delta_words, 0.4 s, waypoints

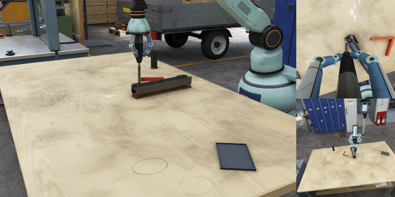R -41 285 1340, 1 100 -1, 54 0 84, 23, tips 0 -17 145, 20 9 146, -17 10 145. Base. Camera 489, 0 34 94, 100 1 0

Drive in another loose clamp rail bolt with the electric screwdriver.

R left 8 down 4 away 2 close 15t500527483i464481472m532483476
